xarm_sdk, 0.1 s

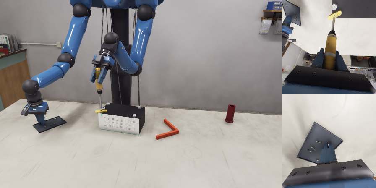R 593 -295 17, -17 -3 -98, 11 -99 1, 2. L 596 29 276, 60 -22 -77, 34 94 0, 34. Base. Camera 1505 341 609, -91 -10 -39, -11 99 1
right.set_servo_cartesian([593.3, -295.5, 17.3, 179.6, 10.1, 6.5])
right.set_gripper_position(18)
left.set_servo_cartesian([595.9, 28.8, 275.8, 179.8, 39.7, 159.7])
left.set_gripper_position(308)
base.move(0.0, 0.0, 0.0)

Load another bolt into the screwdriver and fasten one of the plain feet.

right.set_servo_cartesian([593.2, -295.4, 16.9, 179.6, 10.2, 6.5])
right.set_gripper_position(51)
left.set_servo_cartesian([595.6, 28.8, 276.5, 179.8, 39.6, 159.7])
left.set_gripper_position(219)
base.move(0.0, 0.1, 0.0)
